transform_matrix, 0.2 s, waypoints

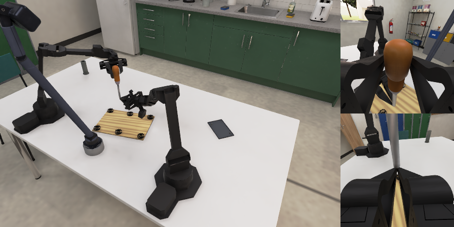R 285 39 897, -9 96 -25, 100 8 -3, 1. L 279 41 1069, -62 -77 -14, -78 63 1, 36. Camera -491 -757 1633, 68 40 -62, 52 -86 0
right matrix: 0.006 0.996 -0.086 0.285 0.250 0.082 0.965 0.039 0.968 -0.027 -0.249 0.897; gripper: 0.001
left matrix: -0.082 -0.778 -0.623 0.279 -0.114 0.628 -0.770 0.041 0.990 0.008 -0.140 1.069; gripper: 0.036

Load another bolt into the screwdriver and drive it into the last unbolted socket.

right matrix: 0.005 0.996 -0.085 0.285 0.251 0.081 0.965 0.039 0.968 -0.026 -0.249 0.897; gripper: 0.000
left matrix: -0.093 -0.708 -0.700 0.279 -0.107 0.706 -0.700 0.041 0.990 0.010 -0.141 1.068; gripper: 0.032
